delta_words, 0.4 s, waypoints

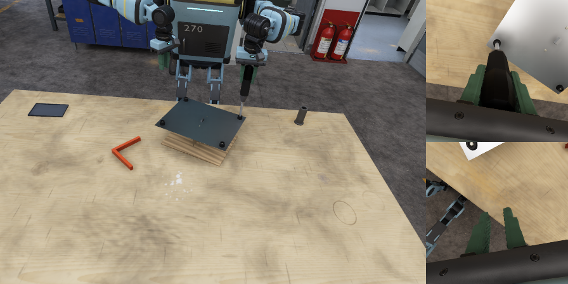R -156 585 1153, 0 100 0, -57 0 -82, 20. L 185 540 1011, 1 100 0, -100 1 3, 33. Base. Camera 837, 6 65 75, 100 -10 0

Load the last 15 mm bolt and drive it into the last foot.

R right 0 L right 1 near 1 tipaway 0 close 33 B500500500
